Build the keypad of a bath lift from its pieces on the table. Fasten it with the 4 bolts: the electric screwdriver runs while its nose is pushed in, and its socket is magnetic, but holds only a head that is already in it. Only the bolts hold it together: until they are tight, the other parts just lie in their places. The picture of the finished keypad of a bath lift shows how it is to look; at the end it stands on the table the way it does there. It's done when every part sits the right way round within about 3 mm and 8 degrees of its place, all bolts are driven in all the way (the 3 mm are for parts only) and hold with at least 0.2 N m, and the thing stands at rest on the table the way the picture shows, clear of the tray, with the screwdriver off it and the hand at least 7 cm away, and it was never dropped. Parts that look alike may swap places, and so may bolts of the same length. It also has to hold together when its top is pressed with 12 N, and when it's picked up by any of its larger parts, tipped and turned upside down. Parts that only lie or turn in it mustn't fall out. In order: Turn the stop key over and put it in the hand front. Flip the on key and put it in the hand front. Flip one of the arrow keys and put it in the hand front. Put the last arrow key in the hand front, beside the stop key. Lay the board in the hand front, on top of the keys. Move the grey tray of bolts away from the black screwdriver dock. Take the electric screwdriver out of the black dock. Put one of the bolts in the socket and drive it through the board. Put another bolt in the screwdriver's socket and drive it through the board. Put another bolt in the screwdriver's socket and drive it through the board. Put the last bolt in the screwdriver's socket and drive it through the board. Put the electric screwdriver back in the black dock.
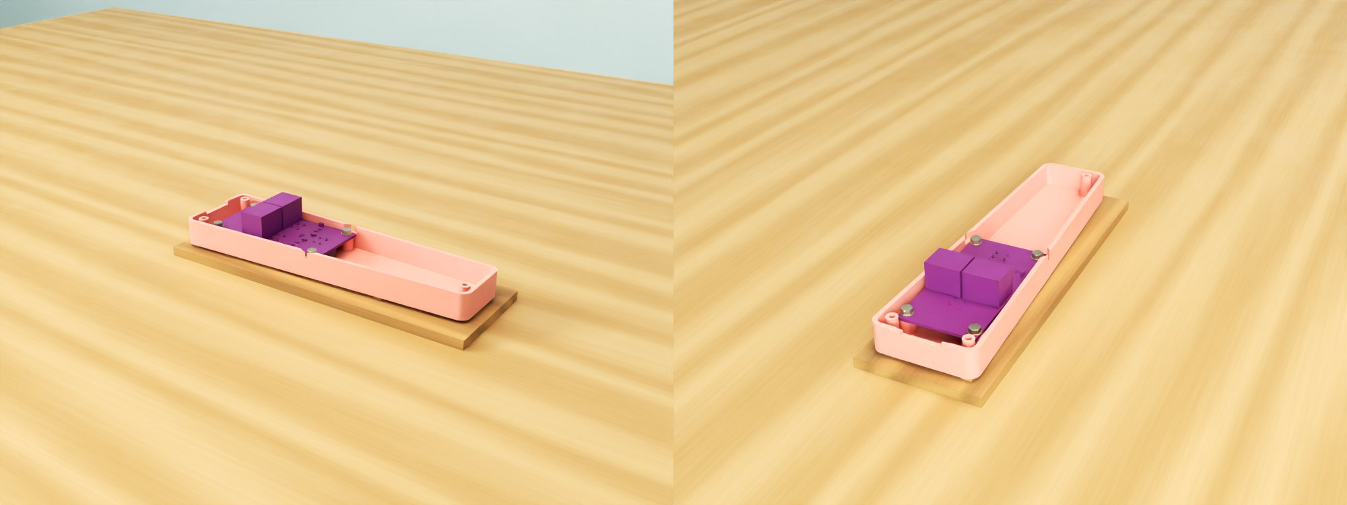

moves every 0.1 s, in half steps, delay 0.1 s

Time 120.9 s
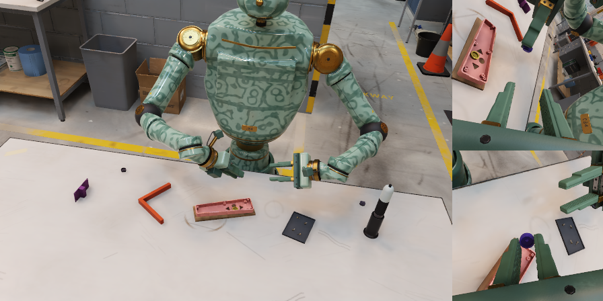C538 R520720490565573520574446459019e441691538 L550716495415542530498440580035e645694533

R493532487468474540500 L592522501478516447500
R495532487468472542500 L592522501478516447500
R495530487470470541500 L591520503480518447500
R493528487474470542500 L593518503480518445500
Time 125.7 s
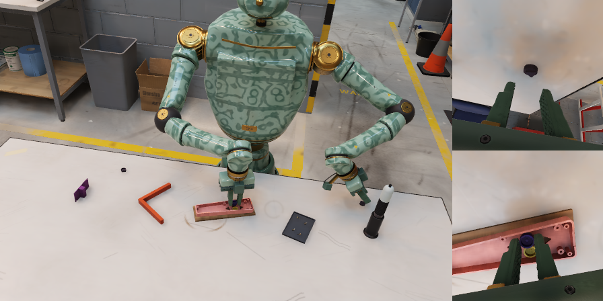C538 R518744483497600499598504518019e459688527 L635742495563577498505499600035e658675532

R498506500
R498504500
hold
hold
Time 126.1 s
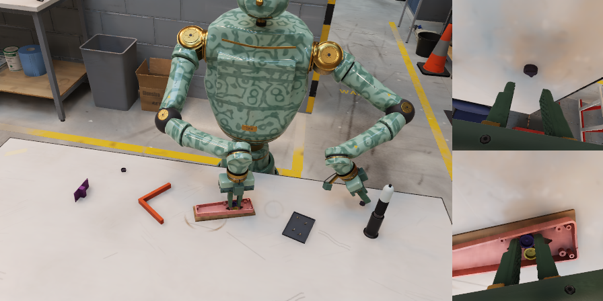C538 R517745483497600499598503518019e459688527 L635742495563577498505499600035e658675532

R498500500
R500500500
hold
hold
R500500502
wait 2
R500500500
R500502500
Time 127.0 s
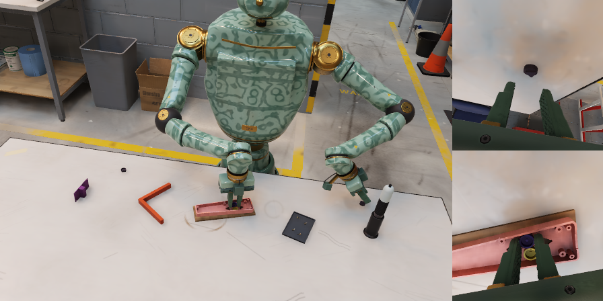C538 R518745483497600499598504518019e459689527 L635742495563577498505499600035e658675532

hold
R500502502
hold
R500502500
hold
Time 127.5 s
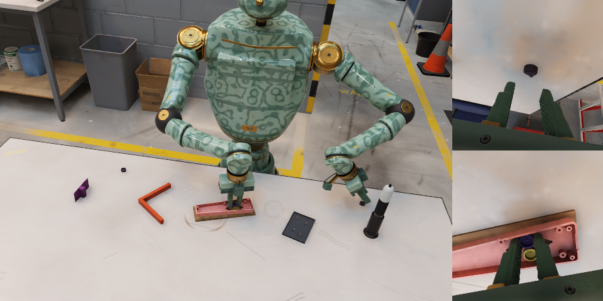C538 R518746483497600499598504518019e459689527 L635742495563577498505499600035e658675532

R500504500
hold
R500500500
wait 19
R500500500500500500515
R500500500500500500504
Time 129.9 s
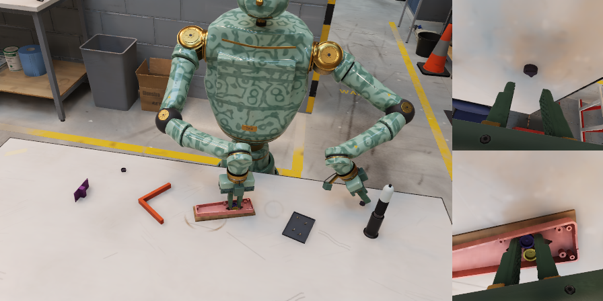C538 R518746483497600499598504518027e459689527 L635742495563577498505499600035e658675532

hold
hold
R500496502
R500494502
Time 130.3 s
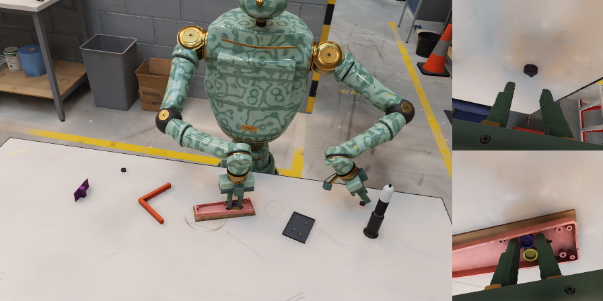C538 R518746483497600499598504518023e459689527 L635742495563577498505499600035e658675532

R500482500
R500464500
R500452500
R500456500
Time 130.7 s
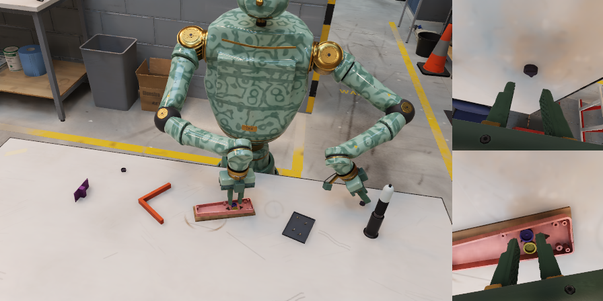C538 R518739483497600499598504518023e458685526 L635742495563577498505499600035e658675532

R500470500
R500486500
hold
hold
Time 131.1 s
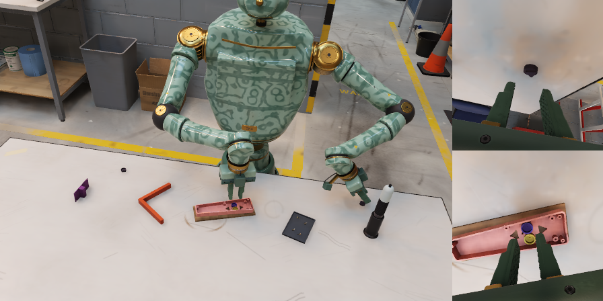C538 R518735483497600499598504518023e458683524 L635742495563577498505498600035e658675532

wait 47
L500504500
L498514500
L498520500
L500520500
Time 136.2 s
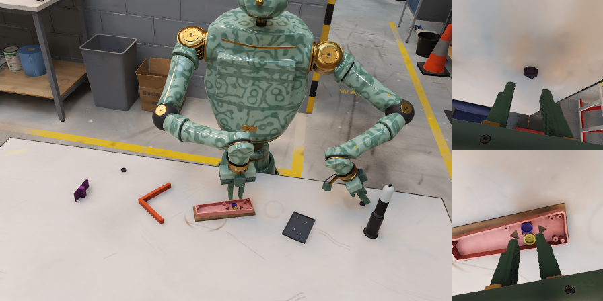C538 R518735483497600499598504518023e458683524 L635744495563577498505498600035e657677532

L500518500
L498514500
L498510500
hold
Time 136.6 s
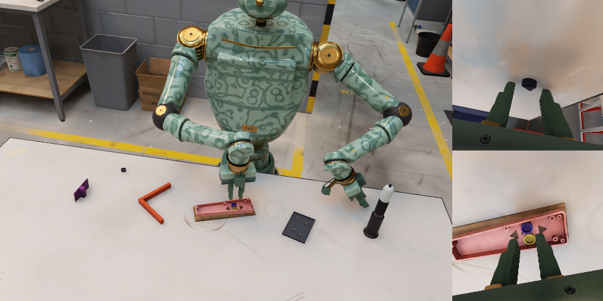C538 R518735483497600499598504518023e458683524 L635747494563577498505498600035e656679532

L502502502
hold
L500498500500500500496
hold
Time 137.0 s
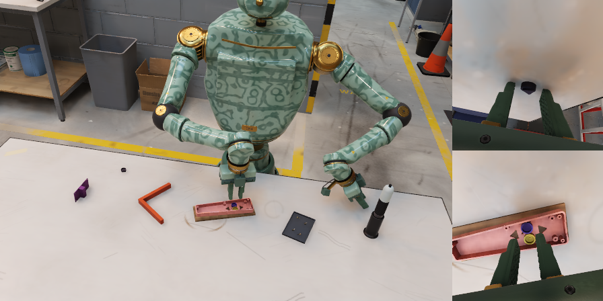C538 R518735483497600499598504518023e458683524 L635748495563577498506498600034e656679532

L500498500500500500496
hold
L500500502500500500496
hold
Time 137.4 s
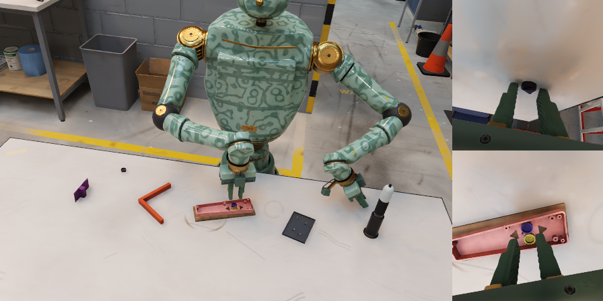C538 R518735483497600499598504518023e458683524 L635748494563577498506498600023e656679532

L500500500500500500496
hold
L500498500500500500496
hold
hold
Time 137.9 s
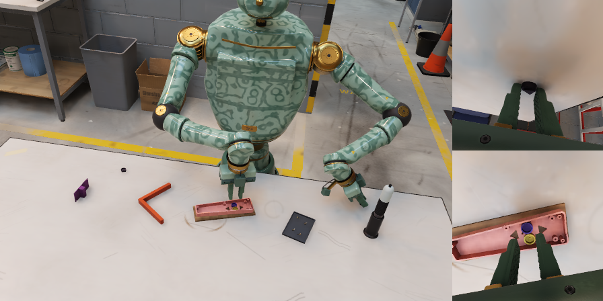C538 R518735483497600499598504518023e458683524 L635748494563577498506498600019e656679532

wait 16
R498498502500502500504
R498496502501508496500 L498490500
R499494504501518494500 L498478500
R497492507501530487500 L496464501498500502500
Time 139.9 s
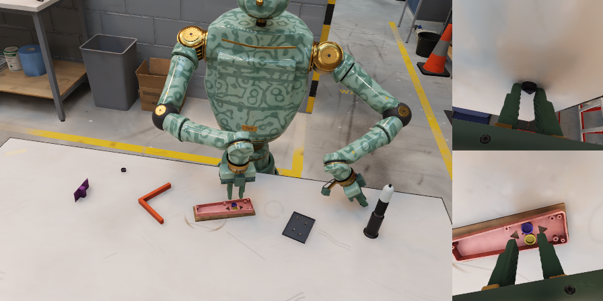C538 R518735483498600499599502514027e456683525 L635747494563577498506498600019e656678532

R498488509503540483500 L488454501499500506500
R498484509502548481500 L471450500501502514500
R498482509504552479500 L453456500501502524500
R496482509506554478500 L433470500501504535500
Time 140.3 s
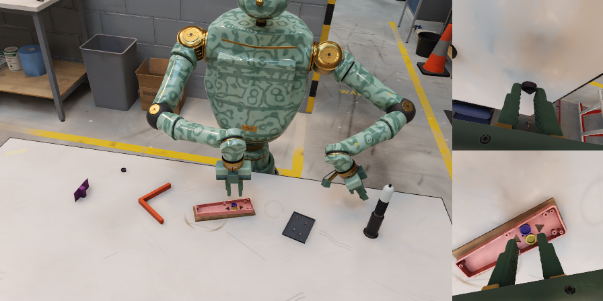C538 R517732485510599499598490483027e449684528 L630737494557582497507499600019e659673532

R496482509508554478504 L420484499501504541500
R497480507509552478500 L412490500501504545500
R497480507511550477500 L410490501499506545500
R498482509513552477500e473514526 L408488501500506547500
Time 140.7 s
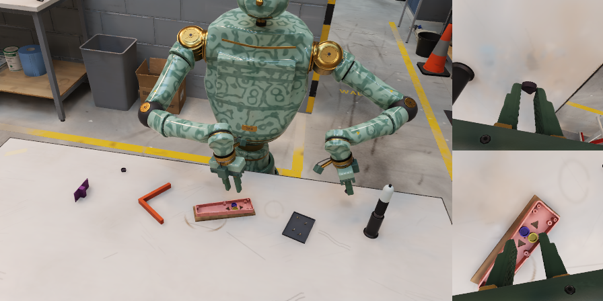C538 R516729486526596498581477446031e442685533 L613734494531595496510501600019e658672531

R498482509515552476500 L406486502500506547500
R498482509517550476500 L406486502500506547500
R495482507518548478500 L408486501498506547500
R495482507522548477500 L408486501498506547500
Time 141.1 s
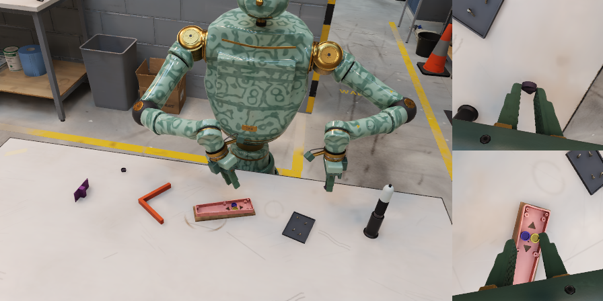C538 R515725488542591496550473418031e436688538 L593731494498600495513505599019e658674532

R496482509523546475504 L408484501498506547500
R498480509525546474500 L408482501498506547500
R498480509526544476497 L408480501498504547500e486536511
R496480509528542476500 L408480501498504547500
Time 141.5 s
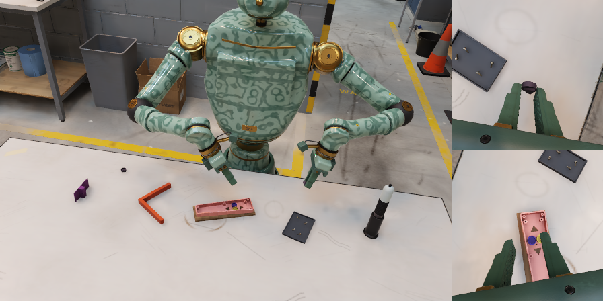C538 R514721490556583494514483402033e431689544 L574727494465593495515511598019e656679533

R496480509529542473500 L408482501498504547500
R494480509531542473500 L408478501496504546500
R496480509533540474500 L410476501496504546500
R496478509535538474500 L412476500496504548500
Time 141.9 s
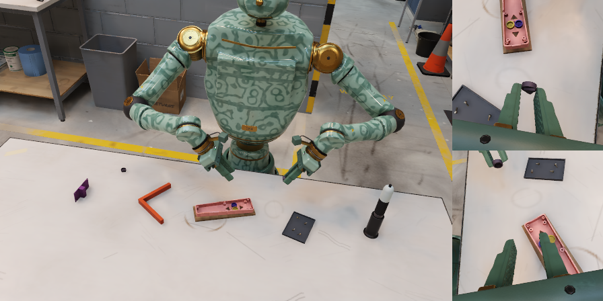C538 R513717492568572491482506402032e426690550 L554723495436577495513518598019e651689535

R496480509535536472500 L412478500496504548500
R496478509535534472500e486510532 L410476501496504548500
R494478509537534474500 L410476499496504546500
R494478509539532473500 L416476498497504544500
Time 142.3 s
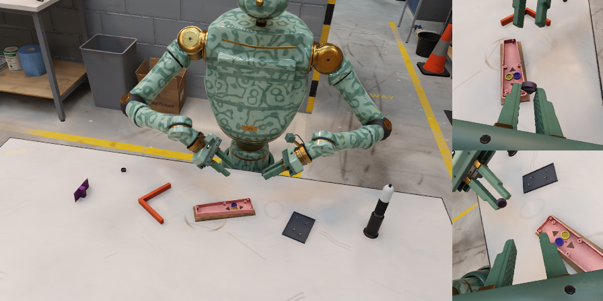C538 R512713495579560489461536415032e423691556 L535717495414551496510524597019e641700538

R494480509541530473500 L424480500497502542500e437556520
R498480509541528471500 L441484502497502533500
R499482506537524474500 L460490503499500523500
R509488504532520479500 L480494500501500512500
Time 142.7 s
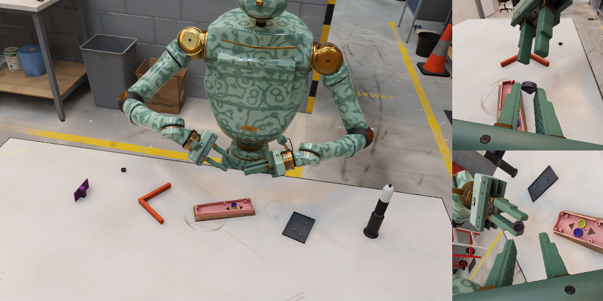C538 R511708496588547487455567441032e421692561 L521713495404527498506528596019e630709541

R516496501523516485500
R526506498512508491500
R528510496505502495500
R523508495
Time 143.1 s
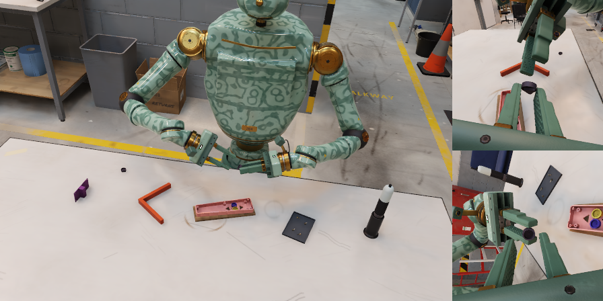C538 R516708496591540485458579455032e423694561 L519713495403523498504528596019e630710541

R514506497
L500498502498500500500
hold
hold
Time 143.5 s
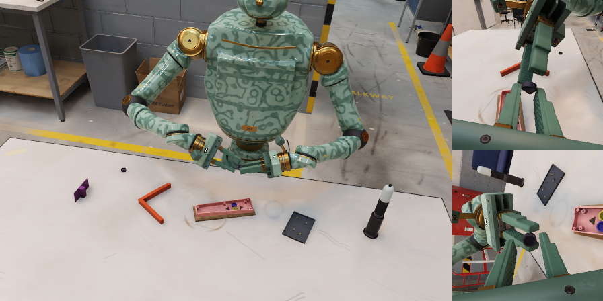C538 R518709496591539485458579456032e424695560 L519713495403523498504528596019e630710541

L500500500
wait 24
R502500502
R504504501
R506506501
R508506498
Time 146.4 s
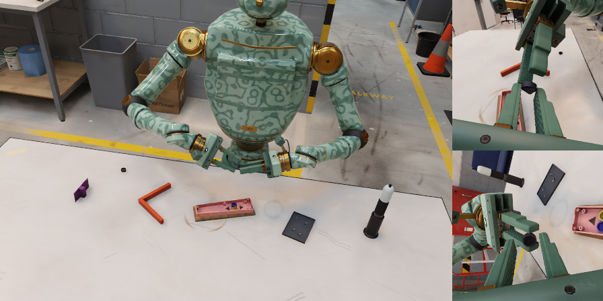C538 R519710496591539485458579455032e425696560 L519713495403523498504528596019e630710541

R510504500
R508502500
hold
R502500502500500502500
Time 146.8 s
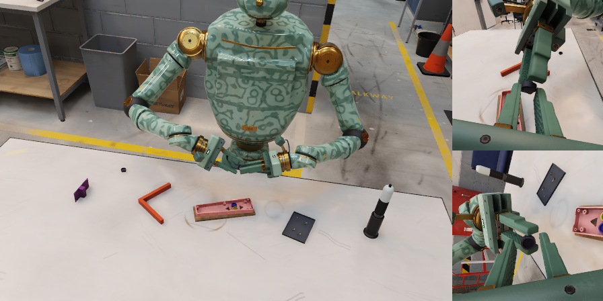C538 R520711496591539485458579455032e426696559 L519713495403523498504528596019e630710541

R500500502500500502496
hold
R500500500500500500496
hold
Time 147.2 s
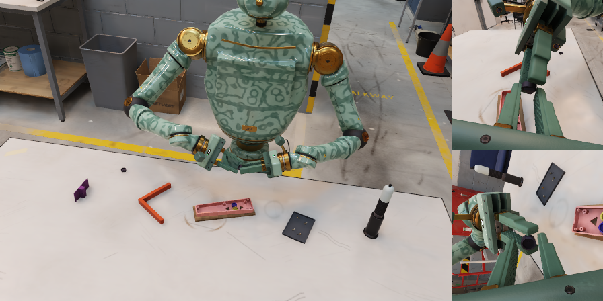C538 R520711496590540485458579456024e426696559 L519713495403523498504528596019e630710541

R500498500500500500496
hold
R500498502500500500496
hold
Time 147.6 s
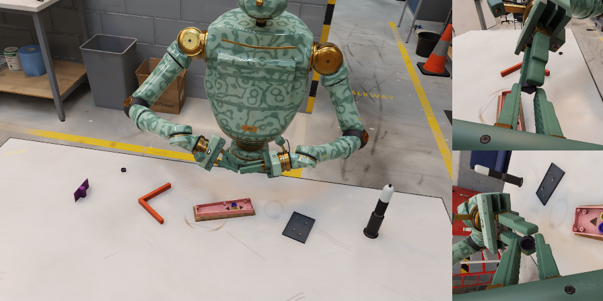C538 R520711496590540485458579456019e426696559 L519712495403523498504528596019e630710541

R500500502500500498496
hold
hold
hold
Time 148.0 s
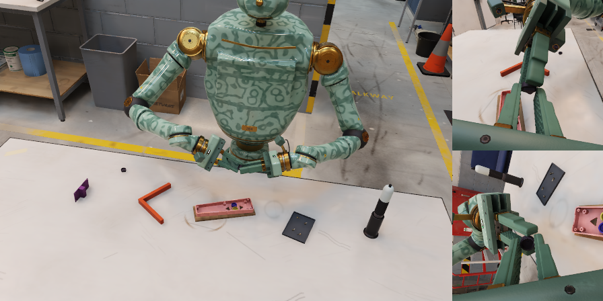C538 R520711496591540485458579456019e426696559 L519713495403523498505528596019e630710541

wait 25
L500500500500500500516
hold
R500498500
L502498502
L507498503
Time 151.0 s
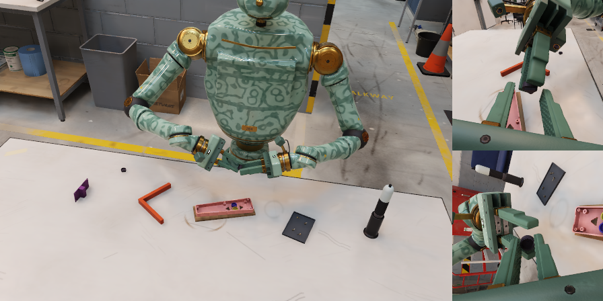C538 R520711496591539485458579456019e426696559 L519713495403523498505528596035e630710541

L517496503
L531492502
R500502500497498505500 L547490502
R502506498492494512500 L562488503
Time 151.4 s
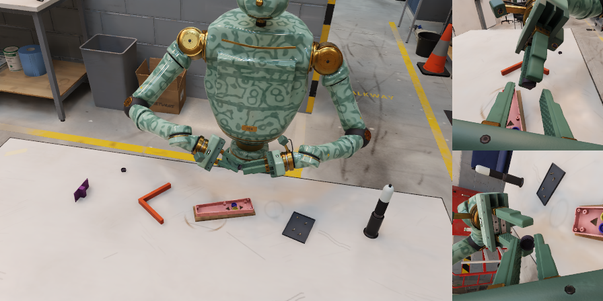C538 R520711496591540485458579455019e426696559 L524712495403523498504528596035e635707543

R503512495486490521500 L579490504
R505518493480486529500 L590492501
R507524492475482538500 L598494499
R506526491474478542500 L602494497
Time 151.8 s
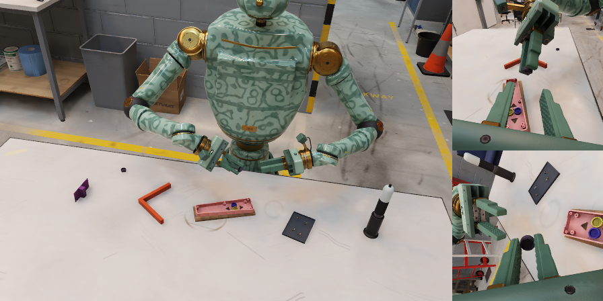C538 R521714494584553487450565443019e427693552 L542710495403523497504528596035e648699549

R504526489475476544500 L597496496500502502500
R502526489475472544500 L585496496
R502526489477470546500 L565498498
R504524489479468545500 L543498501500500502500
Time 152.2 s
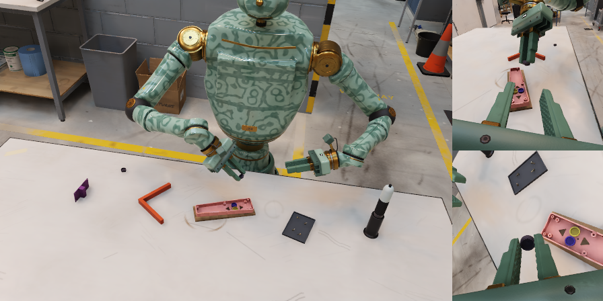C538 R521720492565575489447535423019e432688542 L561709494403523498505528596035e657692556

R504524489483466545500 L525498501
R504522489485466544500
R502522489487464544500
R502520489491462543500
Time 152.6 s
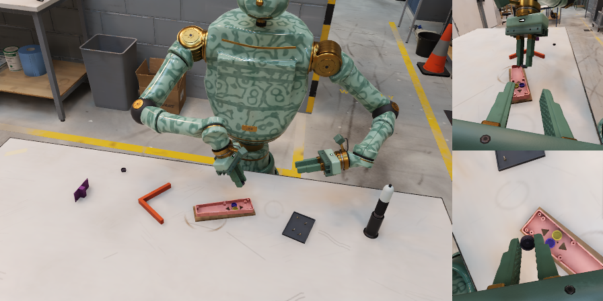C538 R522725489540591492461509408019e442682530 L566709494403522498504528596035e658691557

R502520489495462542500
R502520489497462544500
R502520489499460543500
R502518489503460540500
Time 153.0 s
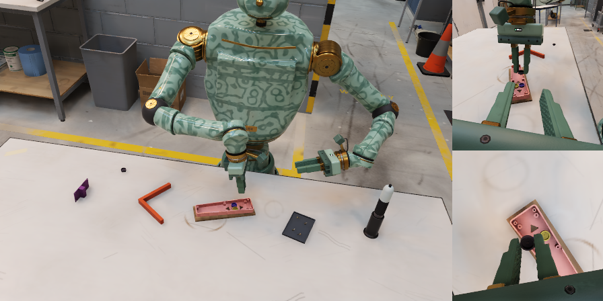C538 R522730486511599496488498401019e455676521 L566709494403522498504528596035e658691557

R500520492504464536500e567490479
R501524494505470532500
R502530498503478522500
R502534498501486512500
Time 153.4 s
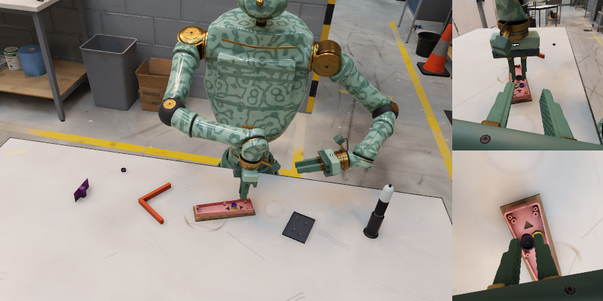C538 R523735484486599499514501401019e467675518 L566709494403522498504528596035e658691557

R500532500499494506500
R500526502
R502516502
R500508500
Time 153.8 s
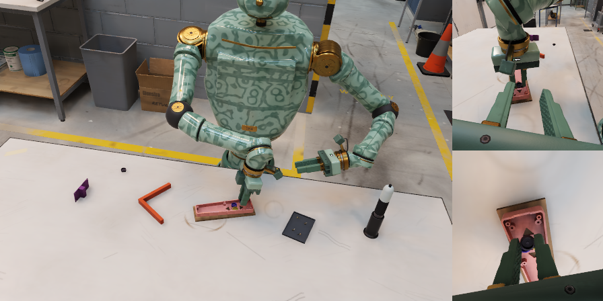C538 R523741484482598499518502402019e470678519 L566709494403522498504528596035e658691557

R500502500
hold
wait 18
R498500500
R498502498
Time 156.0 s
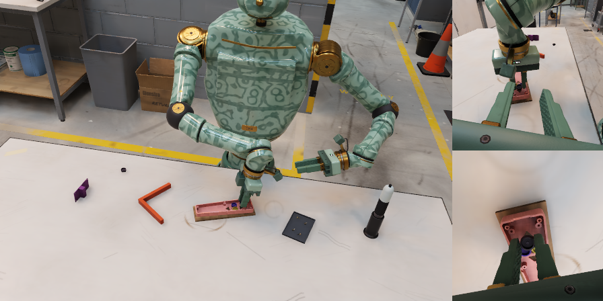C538 R523742484482598499518502402019e470678519 L566709494402522498504528596035e658691557

R498506498
R500508500
R500510502
R500508502
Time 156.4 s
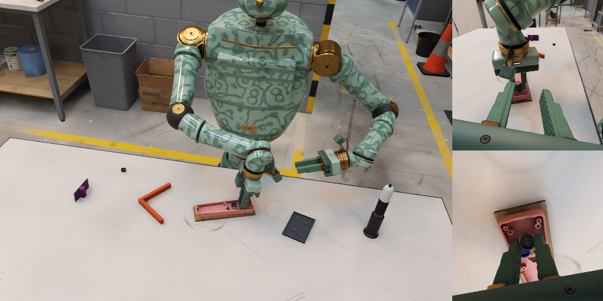C538 R523743484482598499518502402019e470679520 L566709494403522498504528596035e658691557

R498506500
R498506500
R500504500
hold
